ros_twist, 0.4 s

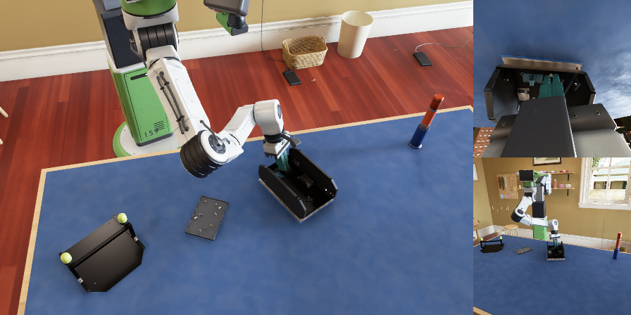R 588 304 799, 30 16 -94, -48 88 0, 5. Base. Camera 1274 -228 1819, -59 30 -75, 45 89 0

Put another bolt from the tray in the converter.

twist: {linear: {x: 0.002, y: 0.002, z: -0.005}, angular: {x: 0.00, y: 0.00, z: 0.00}}
gripper: {position: 0.000}
cmd_vel: {linear: {x: 0.000, y: 0.000}, angular: {z: 0.000}}
